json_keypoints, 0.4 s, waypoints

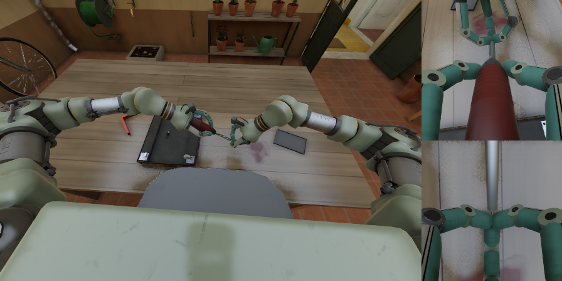R 422 -69 841, 1 53 -85, 86 -44 -26, 0, tips 0 -8 131, 7 4 131, -7 4 130. L 424 36 919, 0 -83 -56, -96 -16 24, 25, tips 0 22 145, 15 -12 144, -18 -7 144. Base. Camera 95 5 1363, 53 4 -85, 7 -100 0
{"right": {"points": [420.6, -132.4, 943.1, 413.4, -64.5, 843.9, 430.6, -73.2, 838.7], "thumb": [0.0, -7.9, 131.4], "index": [6.7, 4.3, 131.3], "middle": [-6.6, 3.8, 130.5]}, "left": {"points": [423.9, 135.7, 986.2, 402.3, 32.7, 924.3, 444.9, 40.0, 913.5], "thumb": [0.0, 21.9, 145.0], "index": [14.6, -12.2, 144.3], "middle": [-18.4, -7.4, 144.5]}, "base": [0.0, 0.0, 0.000]}

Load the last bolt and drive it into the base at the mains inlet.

{"right": {"points": [420.4, -131.6, 942.7, 413.2, -63.8, 843.5, 430.4, -72.5, 838.3], "thumb": [0.0, -4.4, 129.4], "index": [2.1, 1.3, 127.8], "middle": [-2.1, 1.3, 128.1]}, "left": {"points": [423.4, 146.2, 993.4, 409.0, 44.3, 929.8, 437.6, 49.2, 922.5], "thumb": [1.0, -0.1, 133.1], "index": [-8.5, 9.8, 124.3], "middle": [5.6, 3.5, 129.5]}}
